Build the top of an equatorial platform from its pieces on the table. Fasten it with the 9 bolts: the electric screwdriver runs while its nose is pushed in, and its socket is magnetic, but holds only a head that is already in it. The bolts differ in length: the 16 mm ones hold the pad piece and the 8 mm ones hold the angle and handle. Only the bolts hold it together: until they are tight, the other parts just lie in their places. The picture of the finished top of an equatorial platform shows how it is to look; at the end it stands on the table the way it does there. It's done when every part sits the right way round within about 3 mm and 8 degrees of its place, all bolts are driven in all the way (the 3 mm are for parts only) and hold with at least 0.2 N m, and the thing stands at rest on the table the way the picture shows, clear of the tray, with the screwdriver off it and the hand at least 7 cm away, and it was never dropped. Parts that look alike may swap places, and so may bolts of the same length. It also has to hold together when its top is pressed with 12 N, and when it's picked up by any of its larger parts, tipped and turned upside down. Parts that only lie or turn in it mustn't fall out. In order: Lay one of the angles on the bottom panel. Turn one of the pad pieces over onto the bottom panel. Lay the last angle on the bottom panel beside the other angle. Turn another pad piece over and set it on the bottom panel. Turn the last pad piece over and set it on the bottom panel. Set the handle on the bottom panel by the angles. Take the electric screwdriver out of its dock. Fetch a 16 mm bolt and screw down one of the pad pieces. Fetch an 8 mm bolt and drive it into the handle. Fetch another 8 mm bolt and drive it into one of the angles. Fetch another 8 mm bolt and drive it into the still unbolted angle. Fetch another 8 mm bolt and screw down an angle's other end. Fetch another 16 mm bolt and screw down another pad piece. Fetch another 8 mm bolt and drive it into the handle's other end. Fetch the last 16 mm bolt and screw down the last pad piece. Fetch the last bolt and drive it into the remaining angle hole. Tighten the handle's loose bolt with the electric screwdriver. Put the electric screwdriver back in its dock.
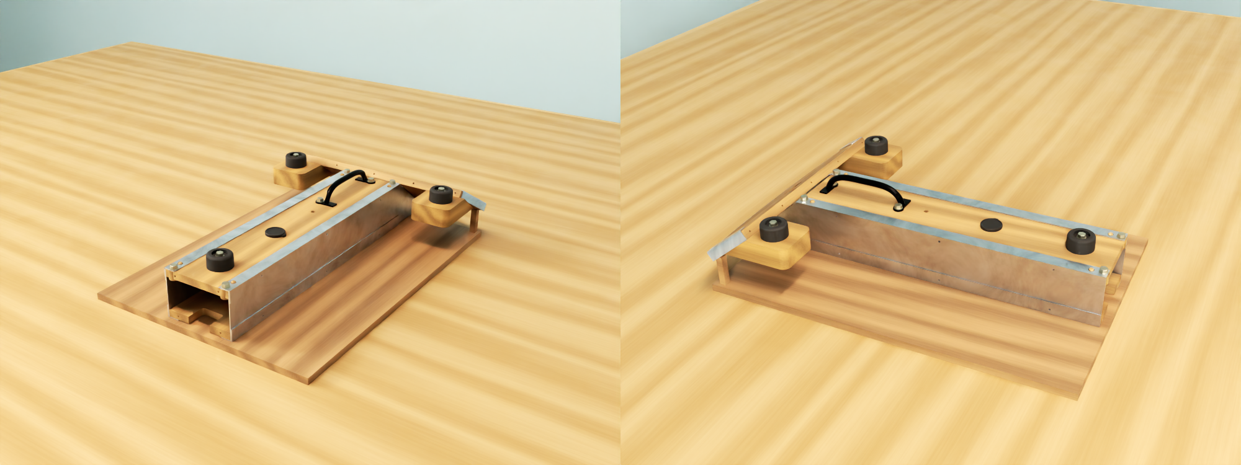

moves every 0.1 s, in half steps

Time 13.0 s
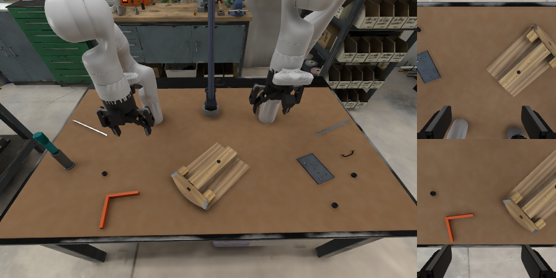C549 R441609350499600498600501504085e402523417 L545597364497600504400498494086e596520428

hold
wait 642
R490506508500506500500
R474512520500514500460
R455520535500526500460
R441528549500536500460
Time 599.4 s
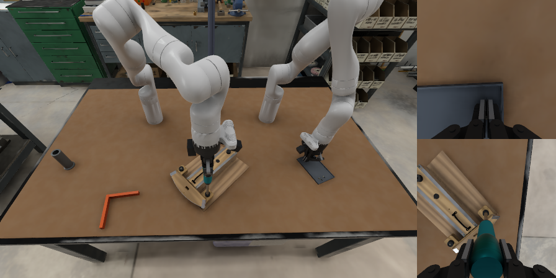C549 R500629331500600500508500400034e442541387 L617685384504600504464498593002e595534397

hold
R498528500
hold
R498528500
hold
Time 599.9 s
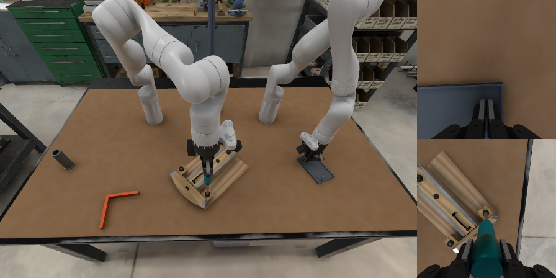C549 R500629331500600500508500400034e442541387 L617685384504600504464498593002e595534397

R500528500
hold
hold
R498528500
hold
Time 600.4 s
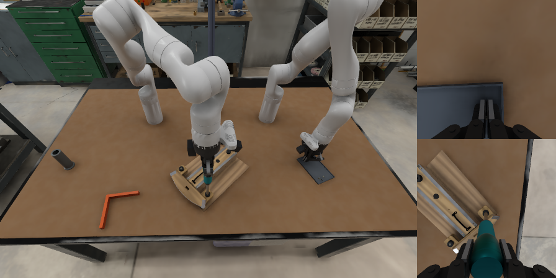C549 R500630331500600500508500400034e442541387 L617685384504600504464498593002e595534397

R498528500
hold
hold
hold
hold
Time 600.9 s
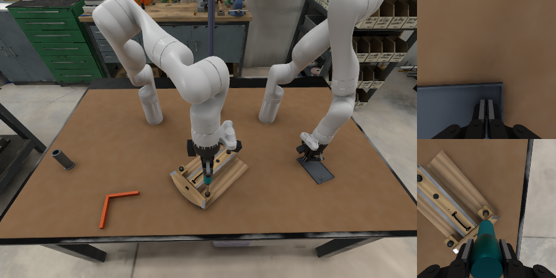C549 R500630331500600500508500400034e442541387 L617685384504600504464498593002e595534397

hold
hold
hold
hold
hold
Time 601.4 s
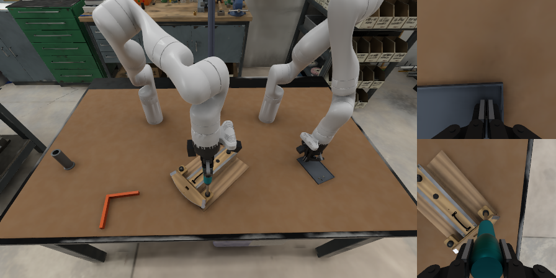C549 R500630331500600500508500400034e442541387 L617685384504600504464498593002e595534397

hold
hold
hold
hold
hold
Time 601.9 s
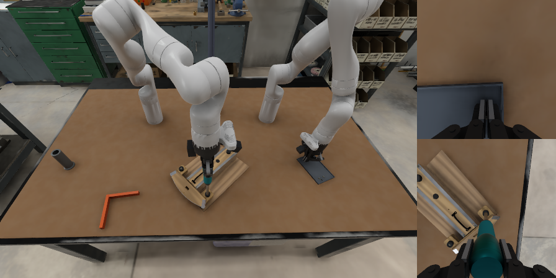C549 R500630331500600500508500400034e442541387 L617685384504600504464498593002e595534397

hold
hold
hold
hold
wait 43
L500500500
